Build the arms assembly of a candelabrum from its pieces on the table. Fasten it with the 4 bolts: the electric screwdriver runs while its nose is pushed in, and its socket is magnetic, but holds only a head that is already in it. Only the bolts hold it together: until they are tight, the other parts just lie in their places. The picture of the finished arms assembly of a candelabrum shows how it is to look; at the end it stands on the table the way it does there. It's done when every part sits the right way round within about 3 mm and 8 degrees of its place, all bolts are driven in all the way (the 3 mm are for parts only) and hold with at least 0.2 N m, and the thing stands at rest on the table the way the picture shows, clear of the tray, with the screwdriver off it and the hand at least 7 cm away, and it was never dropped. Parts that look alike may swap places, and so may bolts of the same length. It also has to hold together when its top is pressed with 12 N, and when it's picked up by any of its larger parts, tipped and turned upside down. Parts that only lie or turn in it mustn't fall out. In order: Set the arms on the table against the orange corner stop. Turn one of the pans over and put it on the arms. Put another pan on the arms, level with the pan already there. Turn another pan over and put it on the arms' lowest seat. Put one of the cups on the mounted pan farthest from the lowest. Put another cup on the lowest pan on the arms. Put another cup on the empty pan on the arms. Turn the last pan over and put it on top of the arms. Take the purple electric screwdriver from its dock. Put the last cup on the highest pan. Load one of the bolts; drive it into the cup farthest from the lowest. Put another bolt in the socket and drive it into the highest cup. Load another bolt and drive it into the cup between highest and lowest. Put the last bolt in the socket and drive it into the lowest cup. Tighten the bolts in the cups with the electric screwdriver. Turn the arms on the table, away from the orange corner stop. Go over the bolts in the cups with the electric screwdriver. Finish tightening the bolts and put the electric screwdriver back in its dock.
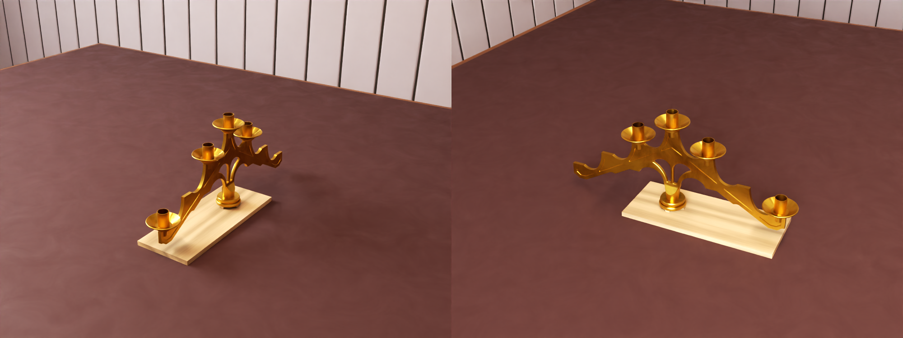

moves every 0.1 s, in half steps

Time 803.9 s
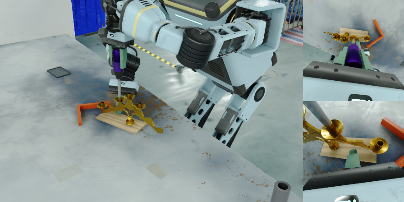C529 R468669527482571432403500526000e455636639 L470617520500600500422500562036e531585478

hold
L500508500500502500500
hold
L500508500
L500510500
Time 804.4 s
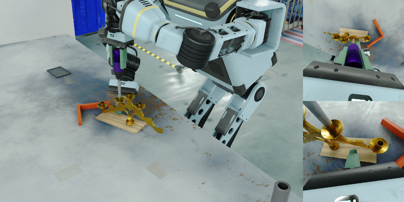C529 R468669527482571432403500526000e455636639 L470617520500600500422500563036e531585478

L500510500502502499500
hold
hold
L500498500500500500500
hold
